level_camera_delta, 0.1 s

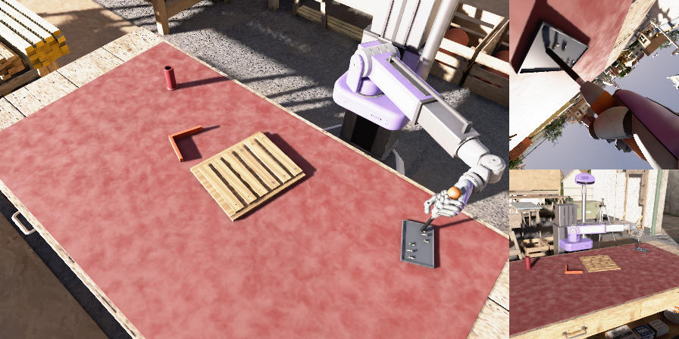R 481 933 638, -100 -2 5, -6 23 -97, 0, tips 36 65 102, 19 31 73, 5 29 74, -8 26 69, -20 27 69. Base. Camera 1092, 0 77 63, 100 0 0

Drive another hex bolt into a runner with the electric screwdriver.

R508500503500500499500t498505497i501500488m500500498r500503484l504501484 B500500500
